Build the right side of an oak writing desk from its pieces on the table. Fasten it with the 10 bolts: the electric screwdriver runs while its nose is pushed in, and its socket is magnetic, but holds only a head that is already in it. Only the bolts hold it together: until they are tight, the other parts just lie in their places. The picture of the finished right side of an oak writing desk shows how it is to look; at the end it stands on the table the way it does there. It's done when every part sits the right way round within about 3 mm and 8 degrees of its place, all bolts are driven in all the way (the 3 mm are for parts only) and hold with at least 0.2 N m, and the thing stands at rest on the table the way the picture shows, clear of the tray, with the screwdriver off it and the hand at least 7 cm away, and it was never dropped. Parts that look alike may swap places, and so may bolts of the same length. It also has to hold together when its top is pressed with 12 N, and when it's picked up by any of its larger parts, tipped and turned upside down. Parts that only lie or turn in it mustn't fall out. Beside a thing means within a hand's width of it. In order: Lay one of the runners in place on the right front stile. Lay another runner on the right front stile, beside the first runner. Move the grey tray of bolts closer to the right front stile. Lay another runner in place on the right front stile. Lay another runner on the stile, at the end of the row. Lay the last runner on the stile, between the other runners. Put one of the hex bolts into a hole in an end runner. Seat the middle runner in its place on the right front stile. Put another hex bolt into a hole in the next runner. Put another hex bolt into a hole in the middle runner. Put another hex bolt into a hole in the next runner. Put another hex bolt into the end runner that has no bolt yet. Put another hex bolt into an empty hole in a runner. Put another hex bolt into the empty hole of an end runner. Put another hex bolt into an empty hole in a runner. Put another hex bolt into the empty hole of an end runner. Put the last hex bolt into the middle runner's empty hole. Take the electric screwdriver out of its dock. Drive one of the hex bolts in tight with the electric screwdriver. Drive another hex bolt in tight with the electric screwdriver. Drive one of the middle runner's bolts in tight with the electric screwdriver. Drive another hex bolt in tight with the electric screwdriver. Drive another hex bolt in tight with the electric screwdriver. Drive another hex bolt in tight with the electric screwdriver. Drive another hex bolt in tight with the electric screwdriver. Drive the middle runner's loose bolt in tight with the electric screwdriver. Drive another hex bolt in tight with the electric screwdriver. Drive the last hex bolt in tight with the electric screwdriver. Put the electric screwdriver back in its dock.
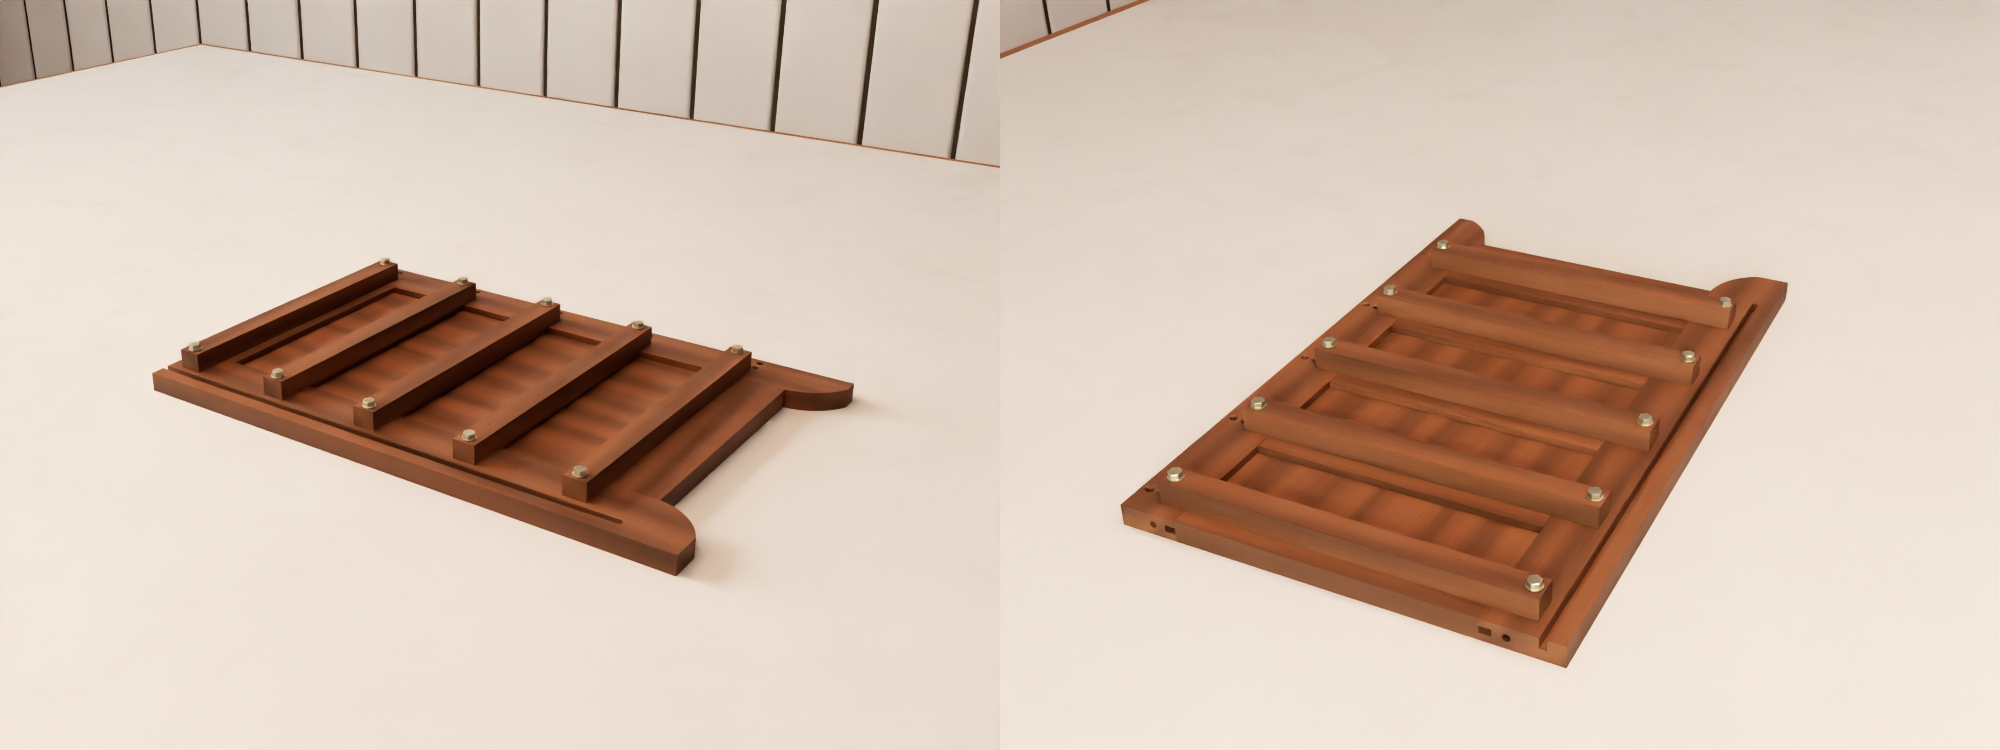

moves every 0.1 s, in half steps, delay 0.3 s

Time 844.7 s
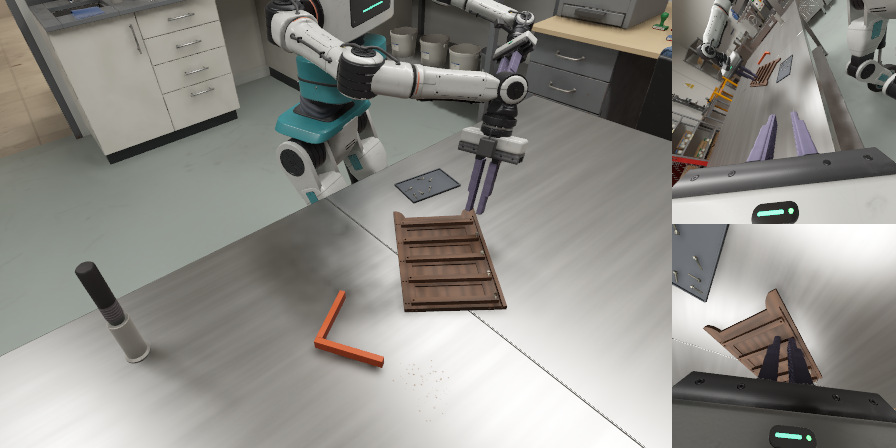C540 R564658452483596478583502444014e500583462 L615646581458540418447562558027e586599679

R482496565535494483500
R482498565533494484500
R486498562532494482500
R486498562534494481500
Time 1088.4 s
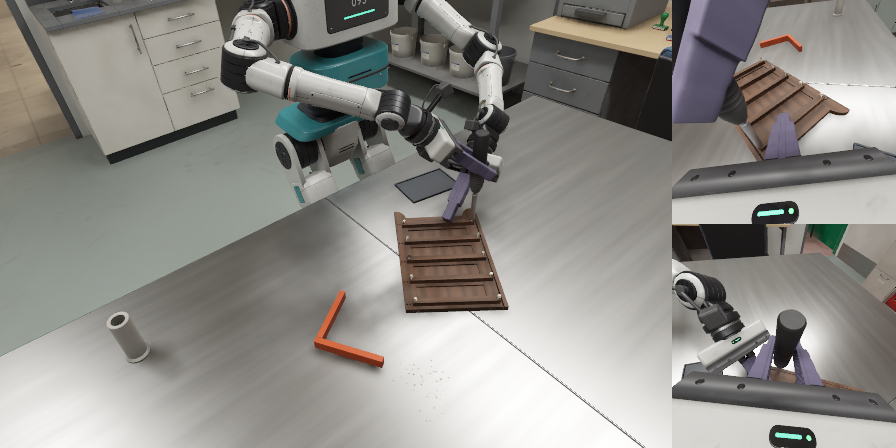C540 R570637454578562508513497401031e449576464 L550668450452558434420502560000e593615568

hold
R498516499
hold
R498516499
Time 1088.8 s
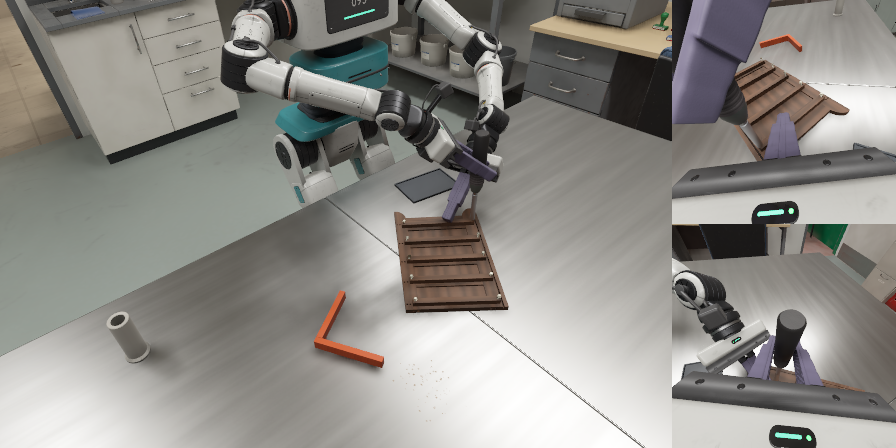C540 R570638454578562508513497401031e449576464 L550668450452558434420502560000e593615568

hold
R498516499
hold
R499516497
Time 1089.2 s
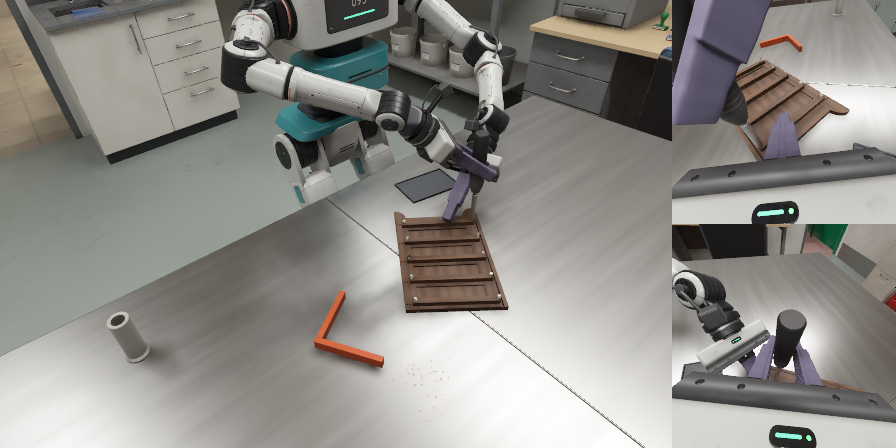C540 R570638454578562508513497401031e449576464 L550668450452558434420502560000e593615568

hold
R498516499
hold
hold
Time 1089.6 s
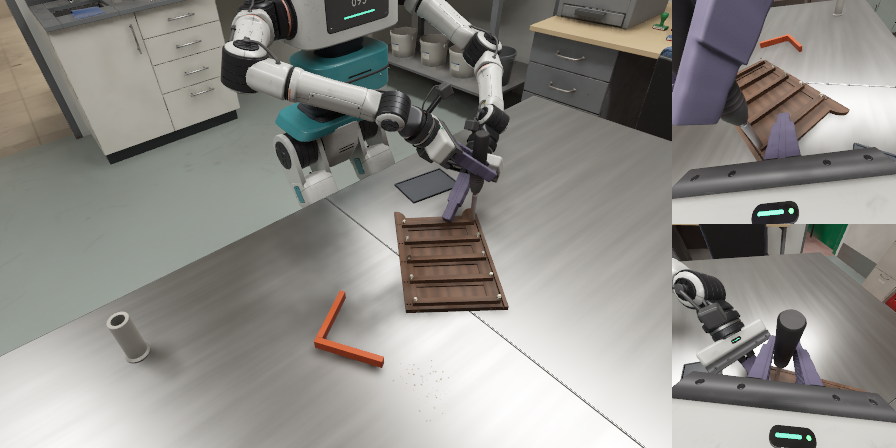C540 R570638454578562509513498401031e449576464 L550668450452558434420502560000e593615568

hold
R498516499
hold
hold
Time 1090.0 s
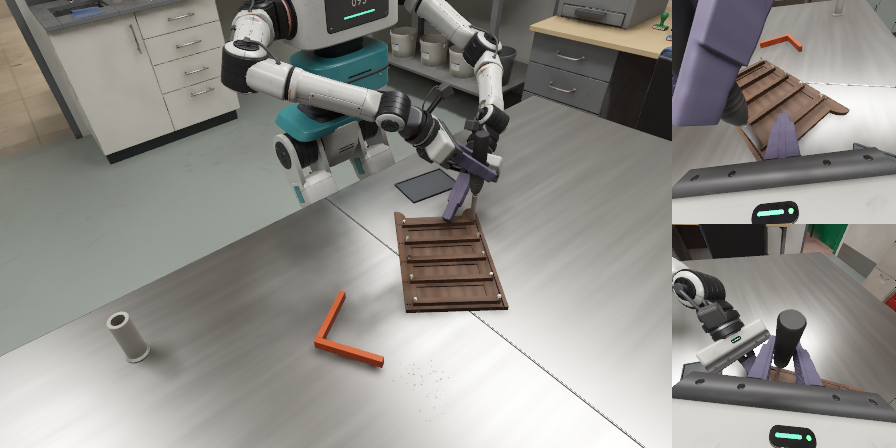C540 R570638454578562508513497401031e449576464 L550668450452558434420502560000e593615568

R498516499
hold
R498516499
hold
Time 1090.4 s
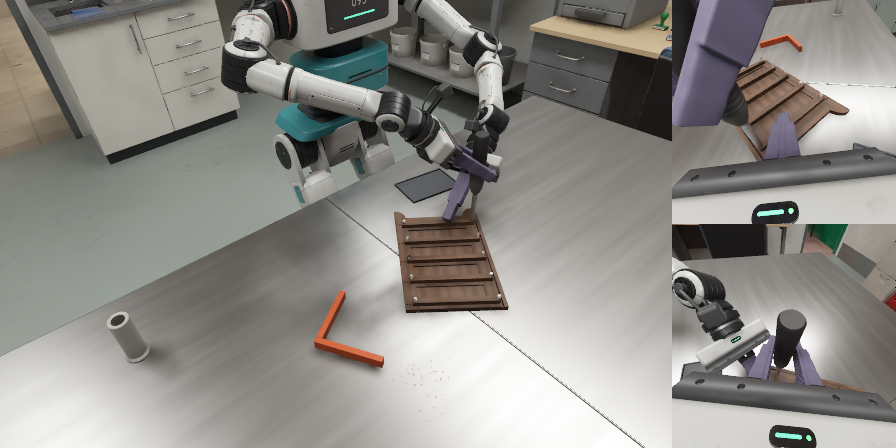C540 R570638454578562508513497401031e449576464 L550668450452558434420502560000e593615568

R499516497
hold
hold
R498516499
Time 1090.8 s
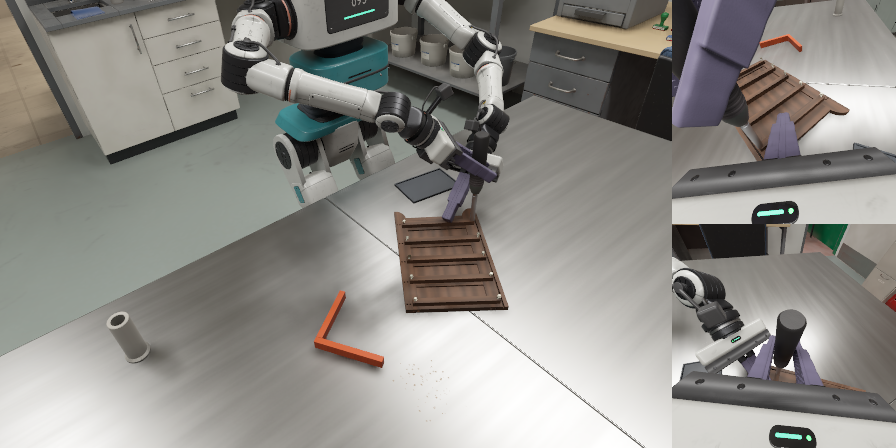C540 R570638454578562509513497401031e449576464 L550668450452558434420502560000e593615568

hold
hold
hold
hold
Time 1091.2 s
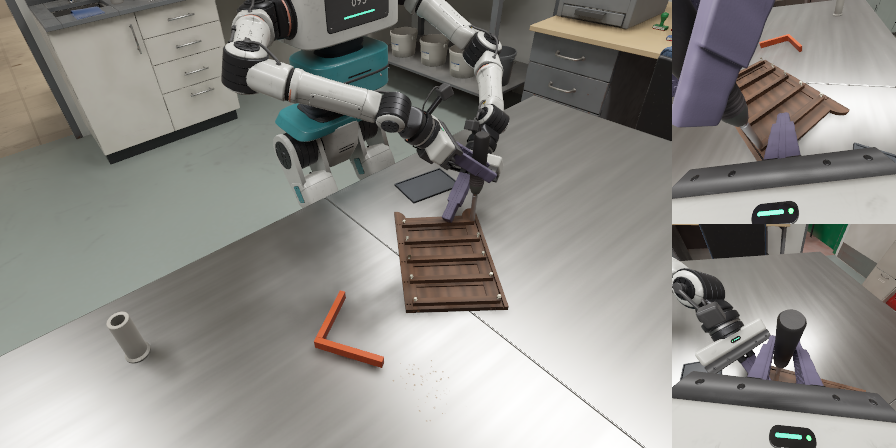C540 R570638454578562508513498401031e449576464 L550668450452558434420502560000e593615568

hold
hold
hold
hold
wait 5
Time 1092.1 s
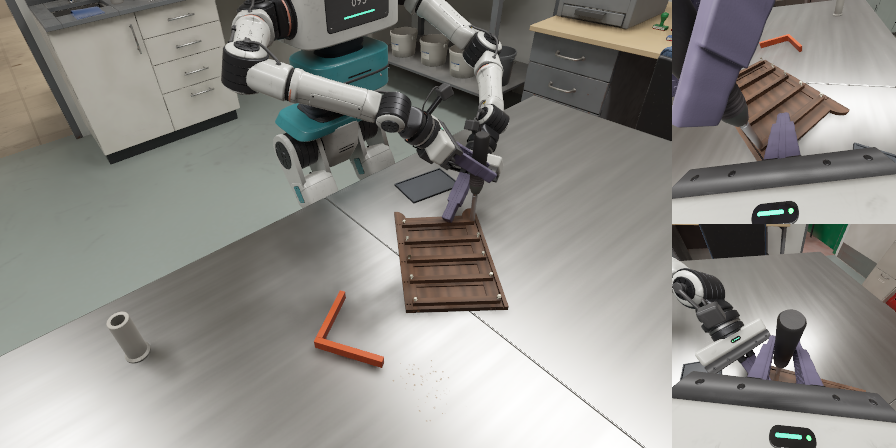C540 R570638454578562508513498401031e449576464 L550668450452558434420502560000e593615568

hold
hold
hold
hold
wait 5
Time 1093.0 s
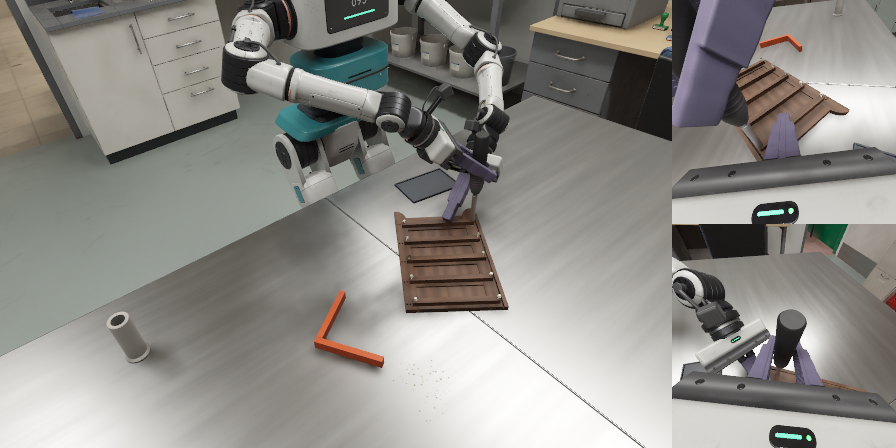C540 R570638454578562508513498401031e449576464 L550668450452558434420502560000e593615568

hold
hold
hold
hold
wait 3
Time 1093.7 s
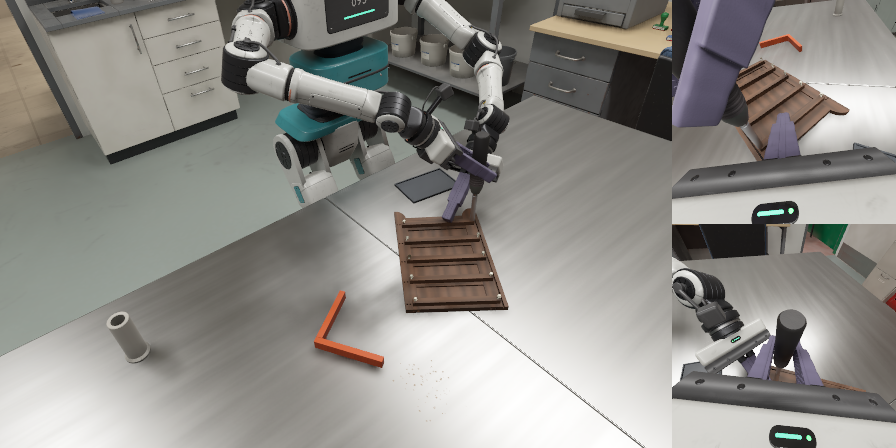C540 R570638454578562508513498401031e449576464 L550668450452558434420502560000e593615568

hold
hold
hold
hold
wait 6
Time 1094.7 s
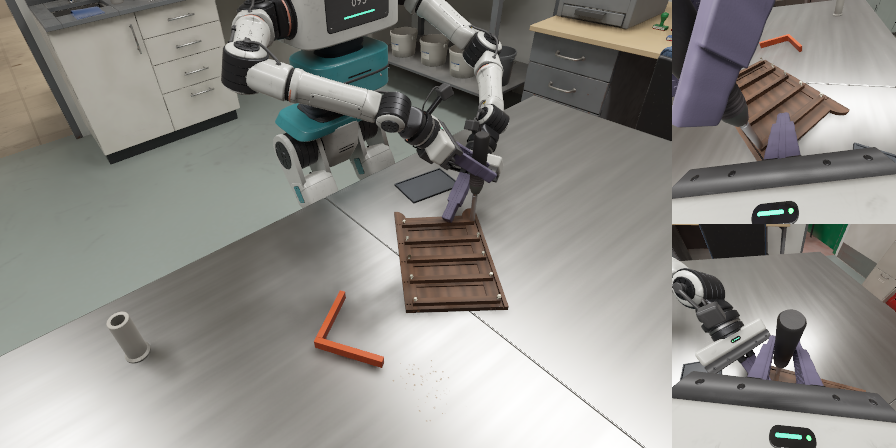C540 R570638454578562508513498401031e449576464 L550668450452558434420502560000e593615568

hold
hold
hold
hold
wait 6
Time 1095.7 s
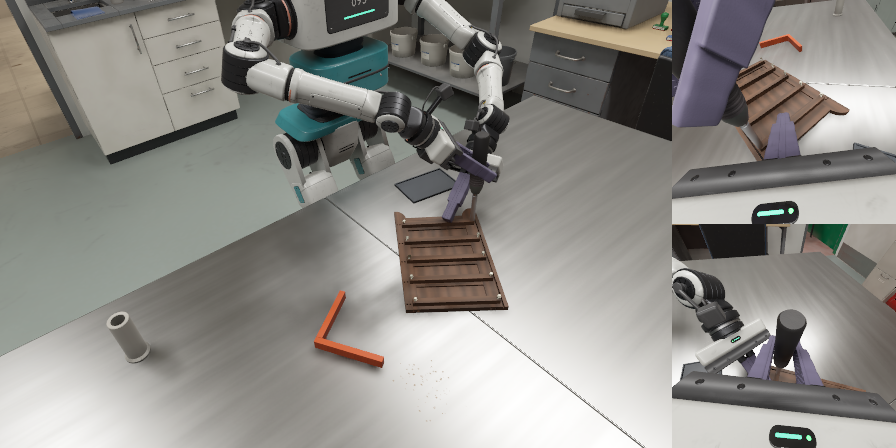C540 R570638454578562508513498401031e449576464 L550668450452558434420502560000e593615568

hold
hold
hold
hold
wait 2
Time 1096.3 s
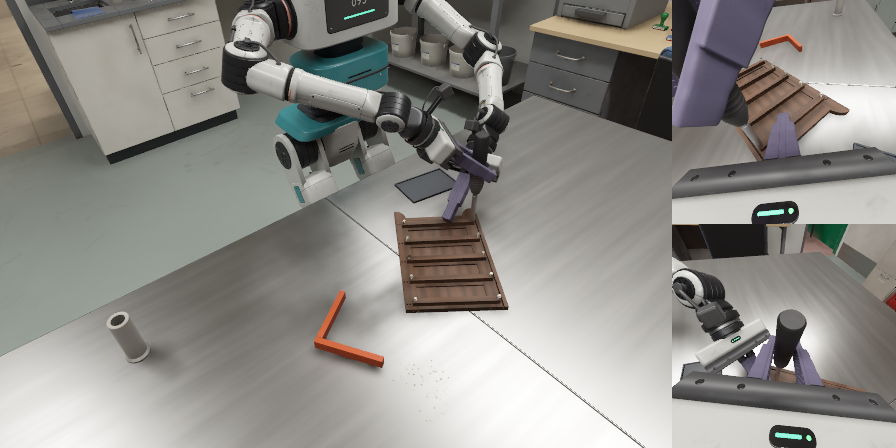C540 R570638454578562508513498401031e449576464 L550668450452558434420502560000e593615568

hold
hold
hold
hold
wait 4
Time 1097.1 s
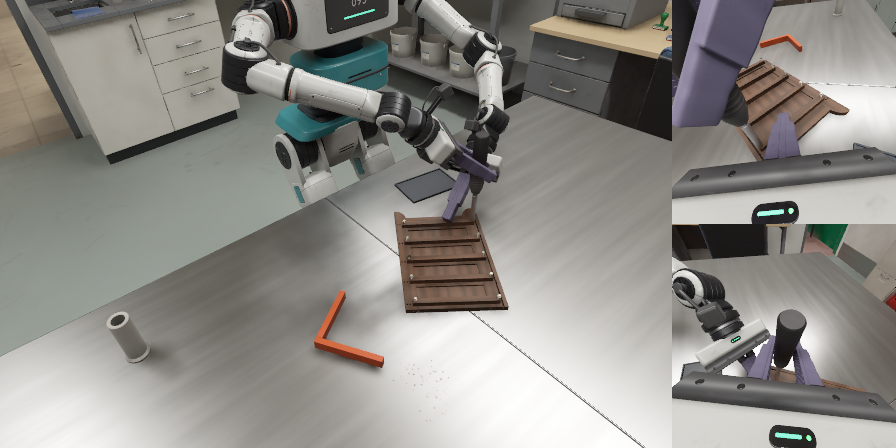C540 R570638454578562508513498401031e449576464 L550668450452558434420502560000e593615568

hold
hold
hold
hold
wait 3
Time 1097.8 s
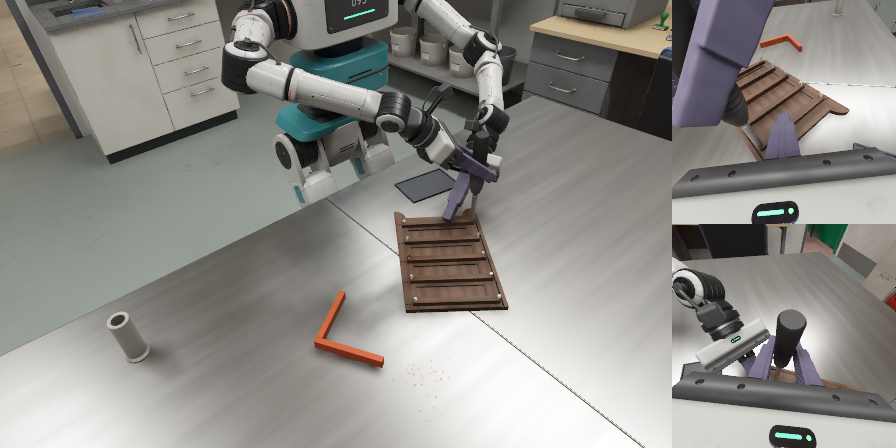C540 R570638454578562508513498401031e449576464 L550668450452558434420502560000e593615568

hold
hold
hold
R498514499
R498502499
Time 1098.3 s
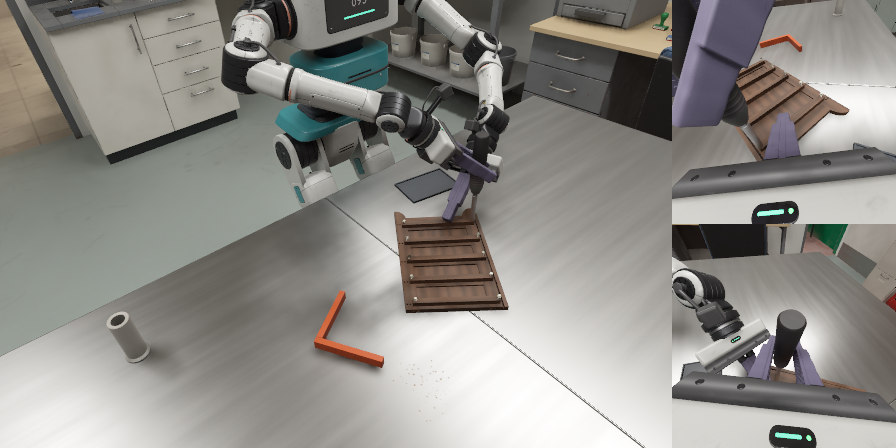C540 R570638454578562508513498401031e449576464 L550668450452558434420502560000e593615568

R499486497
R499474497
R499460494
R500460474499508502500
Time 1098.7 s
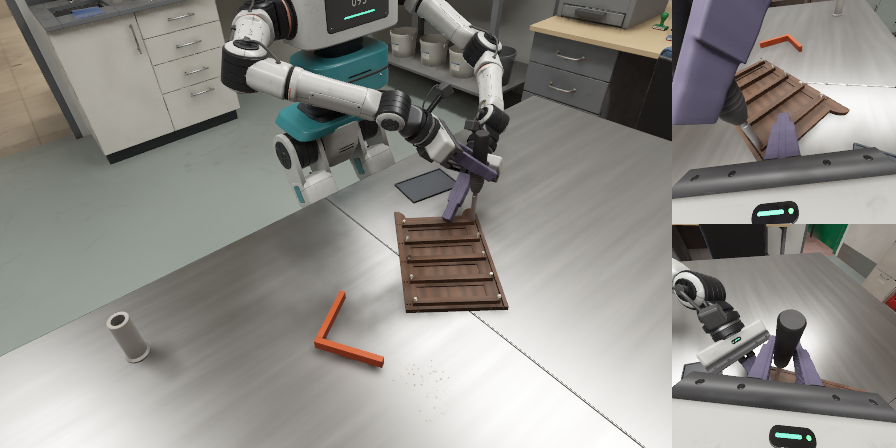C540 R570637454578562508513497401031e449576464 L550668450452558434420502560000e593615568

R503476453500514500500
R504490444500516500500
R503502446500518500500
R501510456500516500500
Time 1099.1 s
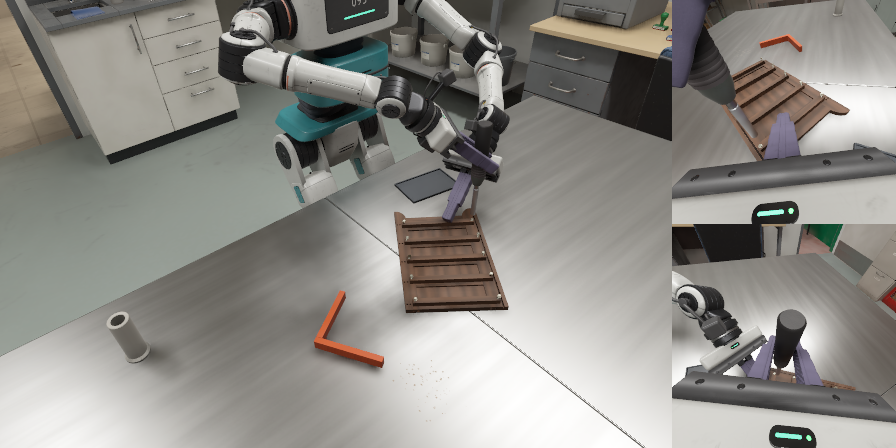C540 R570630448577563504507498400031e449571464 L550668450452558434420502560000e593615568

R503514469500512500500
R501516484
R501514494
R501508498
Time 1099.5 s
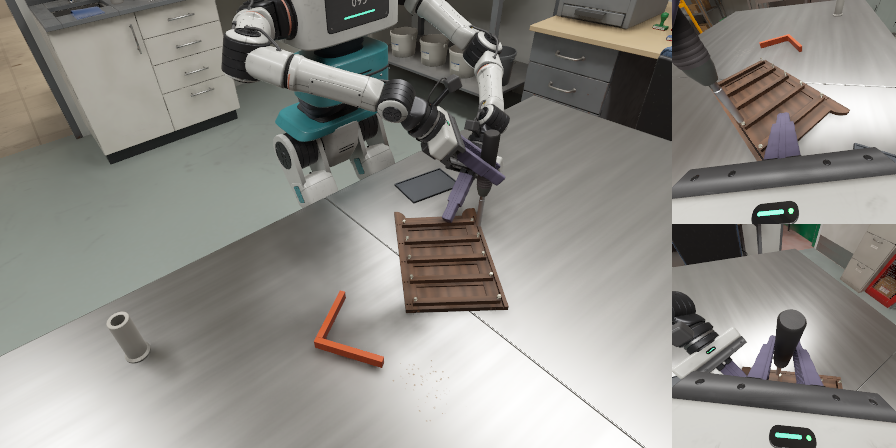C540 R571631440577563496497498400031e451570464 L550668450452558434420502560000e594615568

hold
hold
hold
hold
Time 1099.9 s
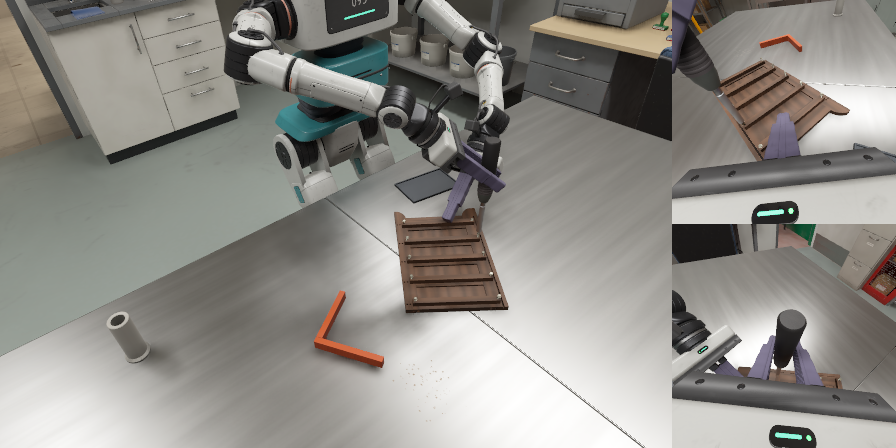C540 R571634439577563495496498400031e452572464 L550668450452558434420502560000e594615568

hold
hold
hold
hold
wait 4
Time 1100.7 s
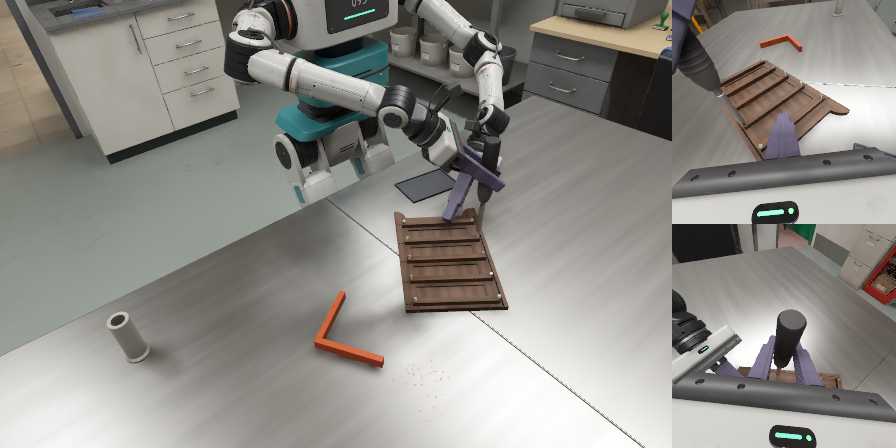C540 R571634439577563495496498400031e452572464 L550668450452557434420502560000e593615568

hold
hold
hold
hold
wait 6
